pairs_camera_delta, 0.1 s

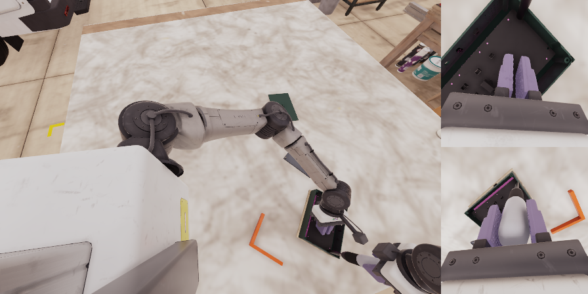R 403 304 373, 11 58 81, -82 51 -25, 34. L 392 310 562, 6 89 45, -100 9 -5, 9. Base. Camera 1456, 0 -42 -91

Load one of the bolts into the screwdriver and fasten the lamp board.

R: position x=+1 y=+0 z=+0 rotation rx=+0.0 ry=+0.2 rz=-0.1 grip=-21 | L: position x=+0 y=+0 z=+0 grip=+1
